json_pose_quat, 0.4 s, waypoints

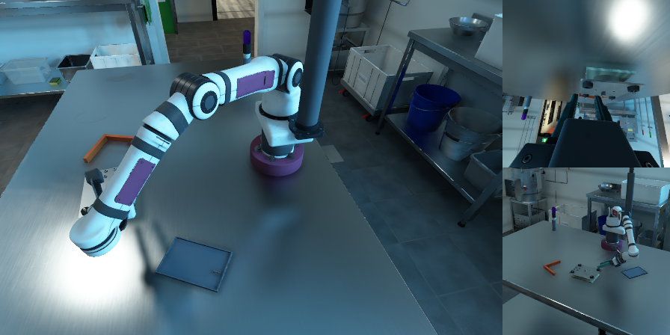R 434 148 75, 9 -83 -55, 99 11 1, 32. Camera 218 646 588, -15 -72 -68, -98 20 0
{"arm": {"position": [0.434, 0.148, 0.075], "rotation": [0.356, 0.589, 0.653, -0.317], "gripper": 0.032}}

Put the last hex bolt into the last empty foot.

{"arm": {"position": [0.408, 0.176, 0.076], "rotation": [0.306, 0.550, 0.726, -0.278], "gripper": 0.018}}
